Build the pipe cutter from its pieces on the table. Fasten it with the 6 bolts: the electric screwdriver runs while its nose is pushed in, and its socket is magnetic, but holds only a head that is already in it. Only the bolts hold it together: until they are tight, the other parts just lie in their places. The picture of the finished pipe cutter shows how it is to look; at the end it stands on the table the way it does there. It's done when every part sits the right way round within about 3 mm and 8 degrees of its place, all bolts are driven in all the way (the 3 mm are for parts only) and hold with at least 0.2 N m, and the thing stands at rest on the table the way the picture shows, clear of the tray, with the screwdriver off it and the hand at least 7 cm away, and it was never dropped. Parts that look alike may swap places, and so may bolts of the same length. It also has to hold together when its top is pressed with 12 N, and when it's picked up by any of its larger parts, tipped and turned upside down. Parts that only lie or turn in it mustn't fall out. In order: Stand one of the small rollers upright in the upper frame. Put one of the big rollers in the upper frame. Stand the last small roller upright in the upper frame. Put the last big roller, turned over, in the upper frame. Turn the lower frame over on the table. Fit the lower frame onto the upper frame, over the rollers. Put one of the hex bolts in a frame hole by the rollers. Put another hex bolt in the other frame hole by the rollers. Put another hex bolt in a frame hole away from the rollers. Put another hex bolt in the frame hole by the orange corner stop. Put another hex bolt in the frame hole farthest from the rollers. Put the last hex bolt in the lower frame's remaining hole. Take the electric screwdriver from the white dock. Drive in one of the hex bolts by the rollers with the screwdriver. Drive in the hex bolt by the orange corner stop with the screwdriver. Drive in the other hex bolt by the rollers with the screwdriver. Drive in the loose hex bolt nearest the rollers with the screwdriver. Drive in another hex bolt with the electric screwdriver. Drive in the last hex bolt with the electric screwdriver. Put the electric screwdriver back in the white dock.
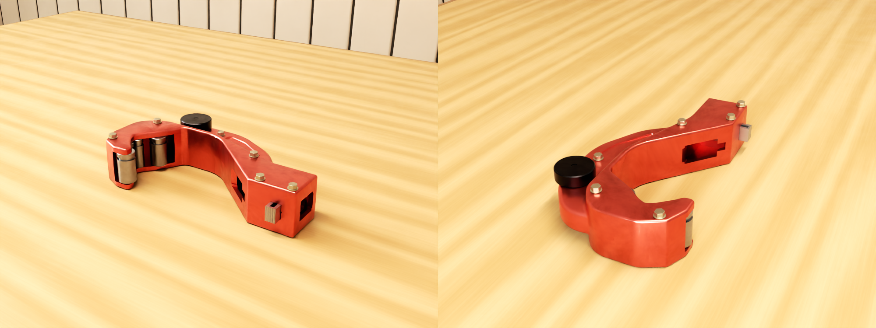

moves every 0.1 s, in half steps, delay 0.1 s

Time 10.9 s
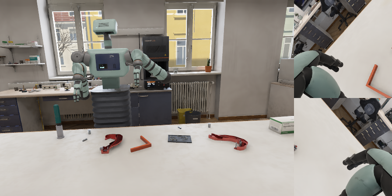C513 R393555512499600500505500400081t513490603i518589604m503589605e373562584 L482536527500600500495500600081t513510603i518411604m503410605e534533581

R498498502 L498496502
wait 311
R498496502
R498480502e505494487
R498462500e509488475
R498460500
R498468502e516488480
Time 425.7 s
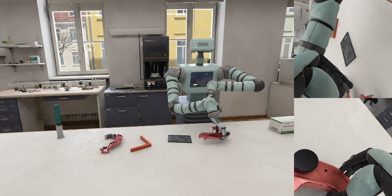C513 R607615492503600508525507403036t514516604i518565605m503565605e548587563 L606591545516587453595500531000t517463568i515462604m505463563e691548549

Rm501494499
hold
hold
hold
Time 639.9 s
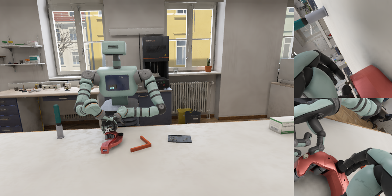C513 R436606505500600500584500554056t513505604i518573605m503574605e379580547 L430613521503539408600502504006t514474590i515447592m506464562e523593574

L499494512
L498484520
L499468524e502498500
L502460522
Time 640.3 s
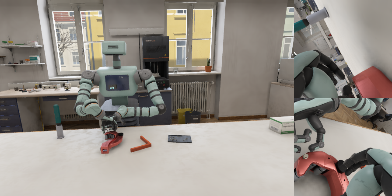C513 R436606505500600500584500554056t513505604i518573605m503574605e379580547 L430612523503539408600502504007t514474591i515447592m506464562e523593575

L502466516
L501478508
hold
hold
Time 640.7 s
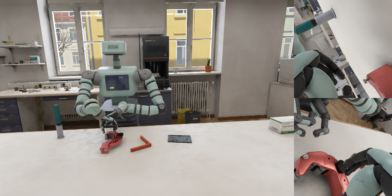C513 R436606505500600500584500554056t513505604i518573605m503574605e379580548 L430606526503539408600502504007t514474591i515447592m506464562e523593575

L500496502
hold
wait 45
L500492502t500499500i500501500
L502476500500498500500t501495498i501504498
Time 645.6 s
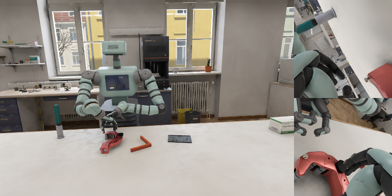C513 R436606505500600500584500554056t513505604i518573605m503574605e379580548 L430605526503539408600502504007t514474591i515447592m506464562e523593575

L512470499508496501500t501490496i501509496m500500498
L532478500523494504500t501487494i502512494m500500497e521484492
L550490498531490505500i502509496
L556496496535488504500t499505502i499495503m500500502
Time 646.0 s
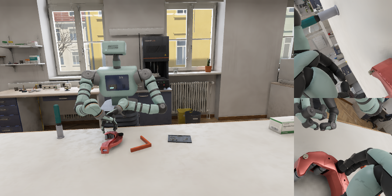C513 R436606505500600500584500554056t513505604i518573605m503574605e379580548 L434601526505546411600503507000t515466588i516455588m506464560e526591574

L557496492537488504500i499494504m500500502
L555494490537490504500t499506503m500500503
L553496490535488504500
L551498490533484506500e537464492
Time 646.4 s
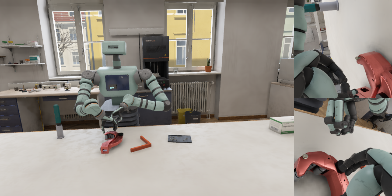C513 R436606505500600500584500554056t513505604i518573605m503574605e379580548 L446601525510568427599503516000t514470589i515450591m506464561e534586573

L549496492531482509500
L547496493529480509500
L547496491529478511500
L549496490529476511500
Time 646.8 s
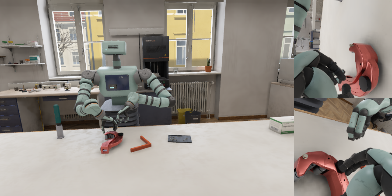C513 R436606505500600500584500554056t513505604i518573605m503574605e379580548 L458602523513584447595504529002t514471591i515450592m506464562e542579573

L549496492527478511500
L551496492527478511500
L551496490527476511500
L549496490527478511500
